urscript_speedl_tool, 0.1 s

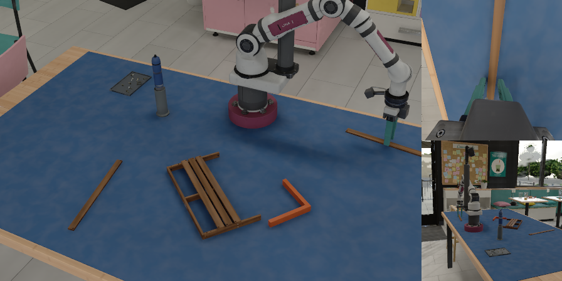R 505 1107 1390, 1 100 0, -57 1 -82, 27. Camera 1130, -3 61 79, 100 6 0

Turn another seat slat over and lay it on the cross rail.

speedl(in_tool([0.000, 0.000, 0.010, -0.02, -0.04, 0.00]), a=5)
rq_move(170)
